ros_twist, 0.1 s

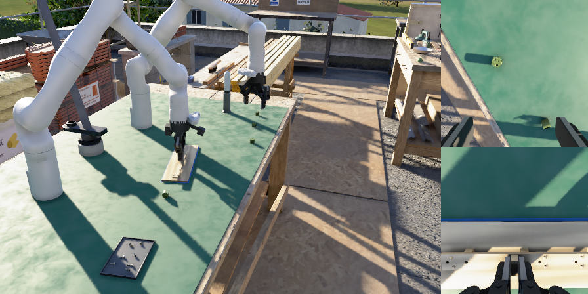R 401 8 49, 1 0 -100, 24 -97 1, 7. L 600 367 160, 0 0 -100, -90 43 0, 85. Camera 958 -1223 702, -28 86 -42, 95 31 1

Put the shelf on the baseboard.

right_twist: {linear: {x: 0.000, y: 0.000, z: 0.000}, angular: {x: 0.00, y: 0.00, z: 0.00}}
right_gripper: {position: 0.026}
left_twist: {linear: {x: 0.000, y: 0.000, z: 0.000}, angular: {x: 0.00, y: 0.00, z: 0.00}}
left_gripper: {position: 0.085}
